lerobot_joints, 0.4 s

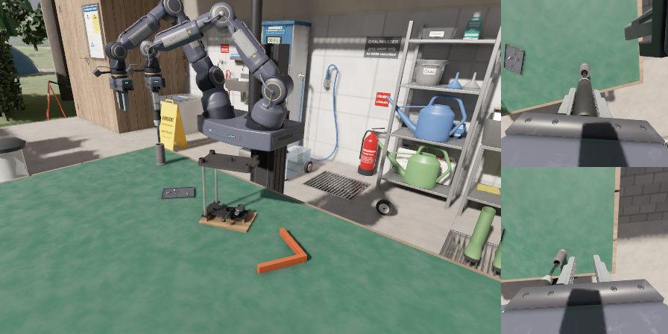R joints -3 22 -17 99 -16 56 -5, 446 -326 251, -1 0 -100, 0 -100 0, 34. L joints -70 61 -28 72 13 68 25, 364 -210 262, 0 0 -100, -35 -94 0, 33. Torso joints 564. Base. Camera 1046 920 501, -70 -61 -37, -66 75 3
{"right_j1.pos": -2.6, "right_j2.pos": 22.3, "right_j3.pos": -17.4, "right_j4.pos": 99.1, "right_j5.pos": -16.0, "right_j6.pos": 56.0, "right_j7.pos": -4.6, "right_grip.pos": 31, "left_j1.pos": -70.4, "left_j2.pos": 60.9, "left_j3.pos": -28.2, "left_j4.pos": 72.1, "left_j5.pos": 13.2, "left_j6.pos": 67.5, "left_j7.pos": 25.1, "left_grip.pos": 30, "t1.pos": 564.2, "forward.pos": 0.0, "left.pos": 0.0, "turn_left.pos": 0.0}

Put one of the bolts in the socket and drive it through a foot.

{"right_j1.pos": -2.6, "right_j2.pos": 22.5, "right_j3.pos": -17.4, "right_j4.pos": 99.2, "right_j5.pos": -16.1, "right_j6.pos": 55.7, "right_j7.pos": -4.5, "right_grip.pos": 31, "left_j1.pos": -71.2, "left_j2.pos": 60.0, "left_j3.pos": -29.7, "left_j4.pos": 70.3, "left_j5.pos": 13.8, "left_j6.pos": 70.8, "left_j7.pos": 24.8, "left_grip.pos": 0, "t1.pos": 565.4, "forward.pos": 0.0, "left.pos": -0.1, "turn_left.pos": 0.0}
